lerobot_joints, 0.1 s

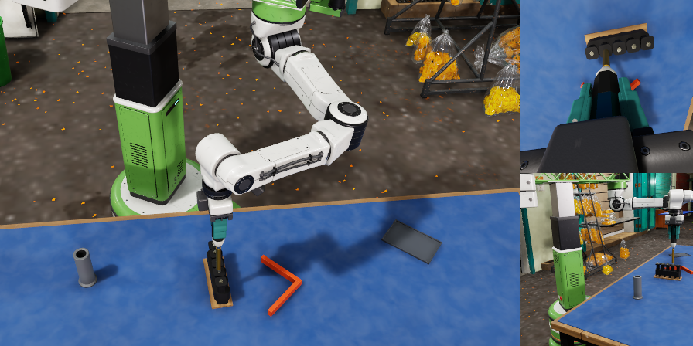R joints 39 88 83 85 -88 -97 22, 385 -518 255, 0 1 -100, -55 84 1, 30. Torso joints 408. Base. Camera 751 -1339 1275, -23 69 -68, 93 36 5
{"j1.pos": 39.5, "j2.pos": 88.3, "j3.pos": 83.2, "j4.pos": 85.2, "j5.pos": -88.0, "j6.pos": -96.8, "j7.pos": 22.2, "grip.pos": 31, "t1.pos": 407.7, "forward.pos": 0.0, "left.pos": 0.0, "turn_left.pos": 0.0}

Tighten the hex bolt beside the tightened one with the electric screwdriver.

{"j1.pos": 39.5, "j2.pos": 88.3, "j3.pos": 83.2, "j4.pos": 85.2, "j5.pos": -88.0, "j6.pos": -96.8, "j7.pos": 22.2, "grip.pos": 0, "t1.pos": 407.8, "forward.pos": 0.2, "left.pos": 0.1, "turn_left.pos": 0.0}
